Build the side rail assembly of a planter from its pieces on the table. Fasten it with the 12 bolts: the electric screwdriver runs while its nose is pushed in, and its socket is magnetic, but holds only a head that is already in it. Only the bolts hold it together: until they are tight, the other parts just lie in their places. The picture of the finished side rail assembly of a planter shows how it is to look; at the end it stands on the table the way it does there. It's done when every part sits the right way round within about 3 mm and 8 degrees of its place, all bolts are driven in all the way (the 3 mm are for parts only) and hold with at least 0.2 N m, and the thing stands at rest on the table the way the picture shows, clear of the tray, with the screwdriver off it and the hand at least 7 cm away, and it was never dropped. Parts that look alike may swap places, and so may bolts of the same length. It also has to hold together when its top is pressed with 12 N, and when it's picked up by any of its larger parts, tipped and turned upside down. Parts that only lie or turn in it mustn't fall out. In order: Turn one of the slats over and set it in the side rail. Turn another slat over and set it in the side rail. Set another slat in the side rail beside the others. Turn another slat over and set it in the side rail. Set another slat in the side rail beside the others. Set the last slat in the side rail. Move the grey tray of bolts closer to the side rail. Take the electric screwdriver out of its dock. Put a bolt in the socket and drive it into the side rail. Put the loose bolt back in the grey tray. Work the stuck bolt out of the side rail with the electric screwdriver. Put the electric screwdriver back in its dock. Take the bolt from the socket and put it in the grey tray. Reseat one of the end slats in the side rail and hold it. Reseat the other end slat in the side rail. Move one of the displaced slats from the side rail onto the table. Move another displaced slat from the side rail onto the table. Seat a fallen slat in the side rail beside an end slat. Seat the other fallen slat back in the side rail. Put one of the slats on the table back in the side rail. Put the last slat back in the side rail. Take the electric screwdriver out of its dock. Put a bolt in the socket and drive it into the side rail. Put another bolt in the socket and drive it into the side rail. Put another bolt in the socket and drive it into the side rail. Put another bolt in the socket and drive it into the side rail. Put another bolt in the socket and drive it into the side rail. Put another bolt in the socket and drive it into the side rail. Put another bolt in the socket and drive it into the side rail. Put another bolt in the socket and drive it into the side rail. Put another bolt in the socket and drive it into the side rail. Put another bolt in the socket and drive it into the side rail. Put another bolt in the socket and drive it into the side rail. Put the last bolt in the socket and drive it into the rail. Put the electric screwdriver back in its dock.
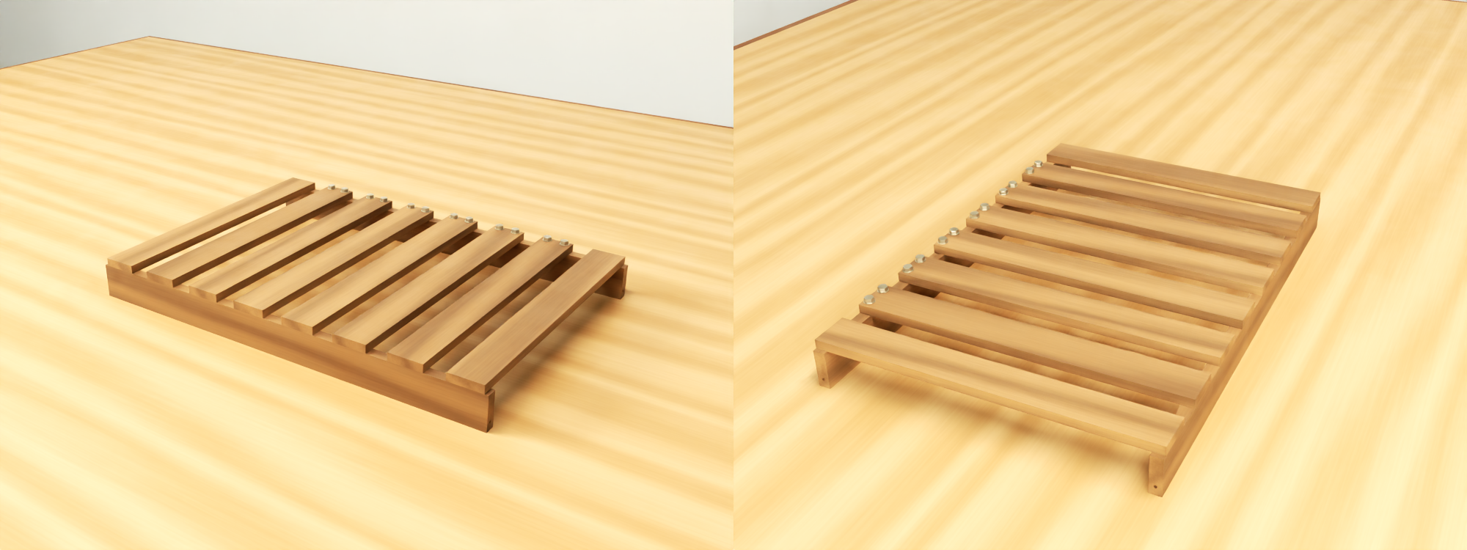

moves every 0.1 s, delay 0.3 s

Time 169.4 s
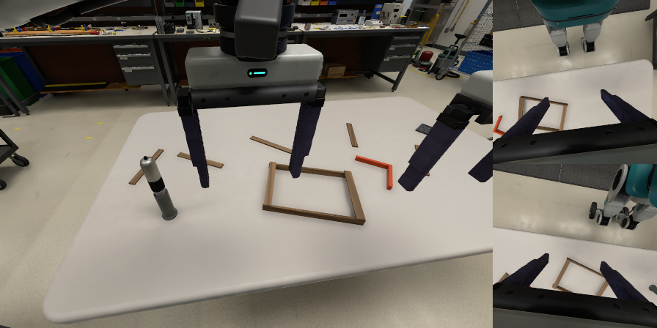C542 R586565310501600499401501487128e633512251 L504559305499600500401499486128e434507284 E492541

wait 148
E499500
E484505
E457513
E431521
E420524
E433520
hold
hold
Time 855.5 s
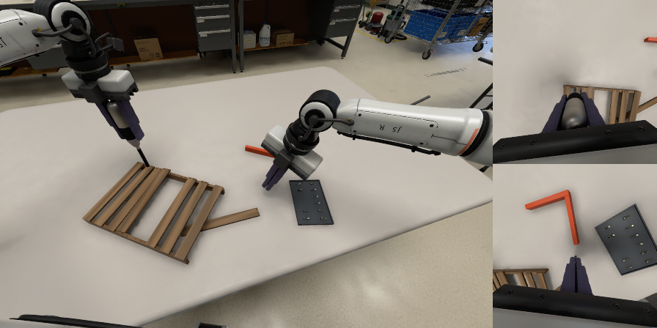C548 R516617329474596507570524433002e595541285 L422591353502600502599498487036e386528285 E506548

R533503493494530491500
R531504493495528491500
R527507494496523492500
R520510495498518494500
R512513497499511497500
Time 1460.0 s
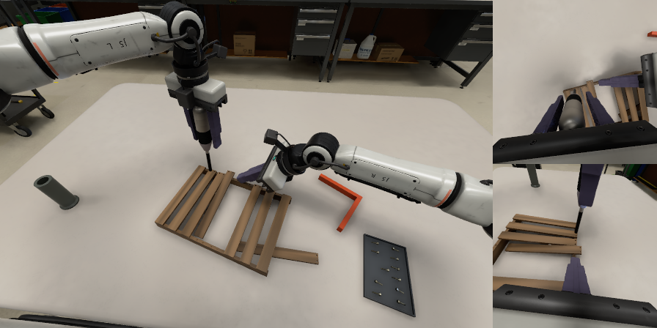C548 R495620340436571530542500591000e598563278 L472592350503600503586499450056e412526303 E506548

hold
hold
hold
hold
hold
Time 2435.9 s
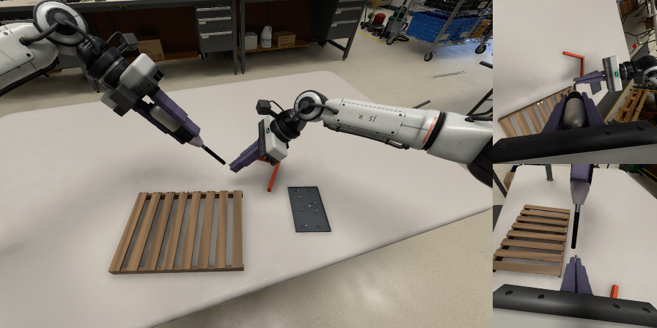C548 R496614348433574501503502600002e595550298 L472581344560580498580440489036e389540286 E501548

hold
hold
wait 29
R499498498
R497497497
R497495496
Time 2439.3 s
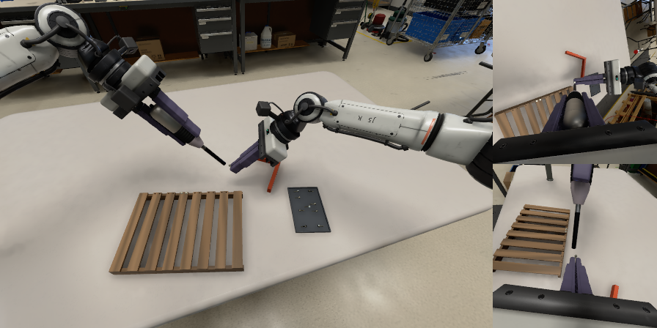C548 R496615348433574501503502600002e594550298 L472582345560580499580440497036e389540286 E501548

R496493495
R496493497
R496494499
R497496500
R498496500
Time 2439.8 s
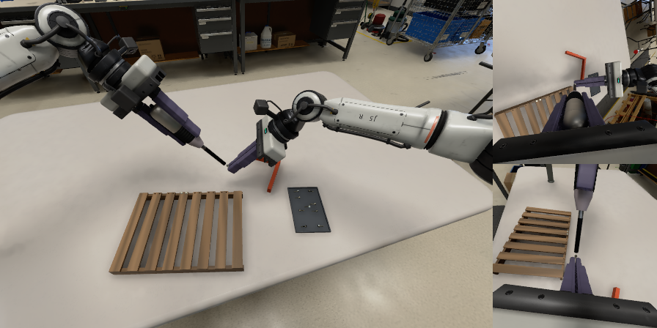C548 R494613346433574501503502600002e595549298 L472582345560580499580440497036e389540286 E501548

hold
R498498500501500499500
R498499500501500496500
R499499500500500493500
R500499500499500490500
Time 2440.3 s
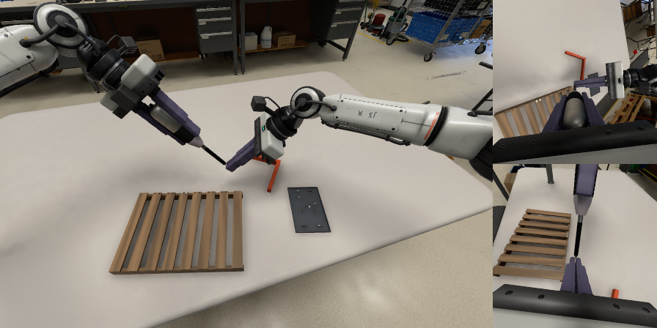C548 R493611346434575501503502600002e594548298 L472582345560580499580440497036e389540286 E501548

R501498499500500488500
R501497499500500487500
R502497500500500487500
R502497500500500492500
hold
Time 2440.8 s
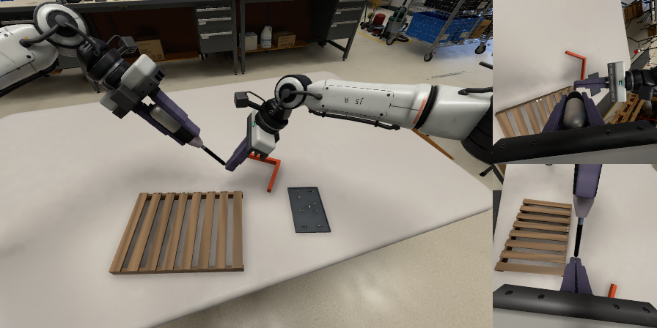C548 R493610346449586501503501600002e588541301 L472582344560580498580440497036e389540286 E501548

R500499500
hold
hold
hold
hold
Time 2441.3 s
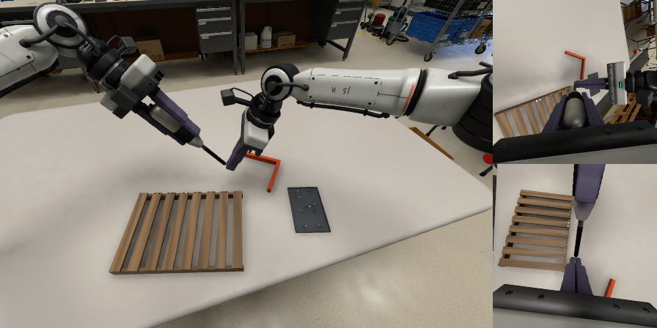C548 R494610346458591501504501600002e582536303 L472582345560580498580440497036e389540286 E501548

hold
R500499500 L500500500503505501500
L500500500509512500500
R501500500 L499501499513518500500
L499501499515521500500
L499500500516522500500
L500500500517523500500
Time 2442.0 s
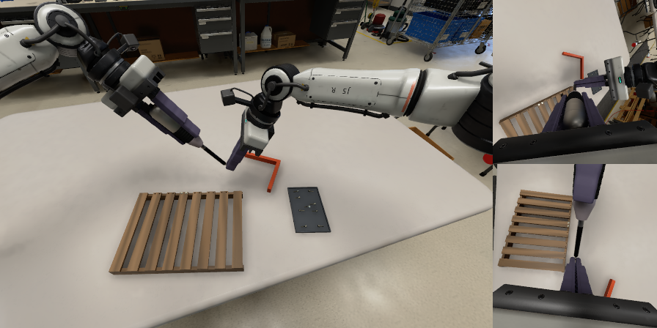C548 R494610346457590501503501600002e582536303 L472582344560580498578441482036e389541286 E501548

L499500500518524500500
L499500501518525500500
R500500500 L499499501518525500500
R500500499 L500498501518525500500
L500498500514520500500
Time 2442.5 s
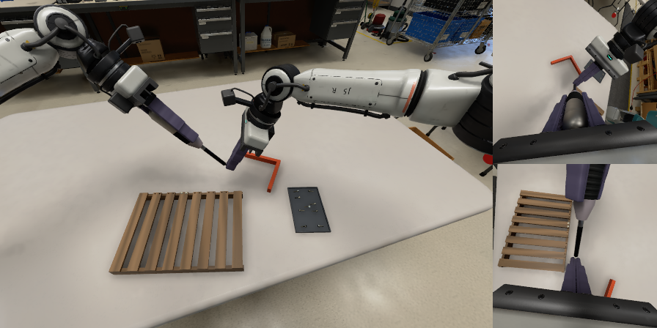C548 R494610346457590501504501600000e582536303 L471583344560580498562452438036e389543286 E501548

L500498500509513499500
R500500500 L500498500502503500500
L500498499495494500500
L500498499494492500500
R500500501
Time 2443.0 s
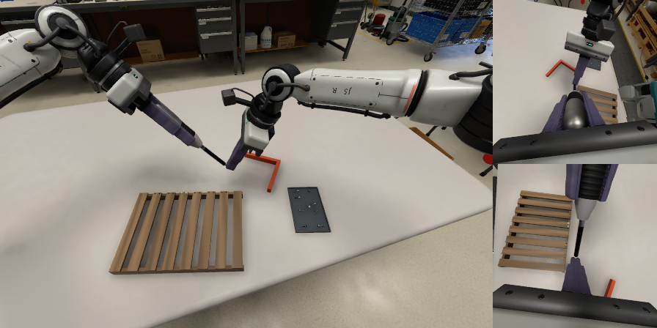C548 R494610346457590501504501600000e582536303 L471583345559581497531474409036e390545286 E501548

hold
hold
L500499500499500499500
L501500500
L501499499
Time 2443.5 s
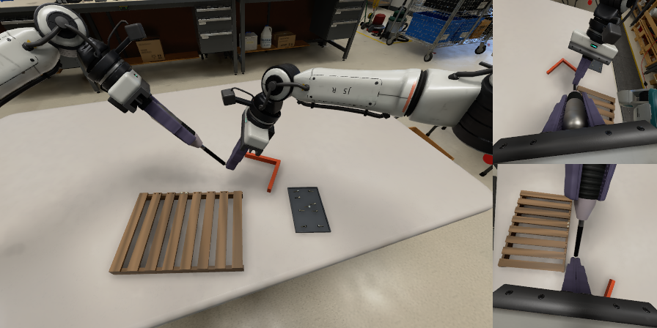C548 R494610346457590501503501600000e582536303 L471583345559581498539470413036e390544286 E501548

L500498499
hold
L500499499497496500500
L501499499492489500500
L501498499487483500500
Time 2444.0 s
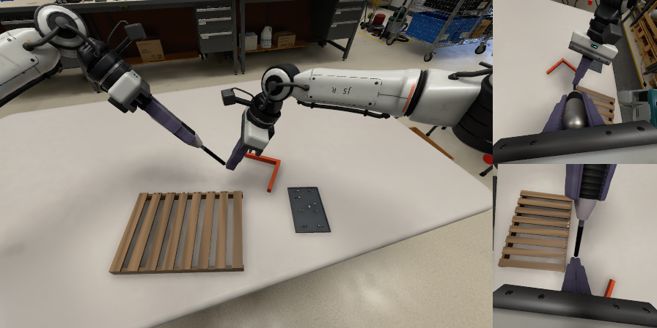C548 R494610346457590501503501600000e582536303 L471583345559581498539469413035e390545286 E501548

L500498499484479500500
R500500500 L501498499483478500500
L501499499483477500500e498494499
Re500499500 L501499499483476500500
L500498499482475500500e499496499
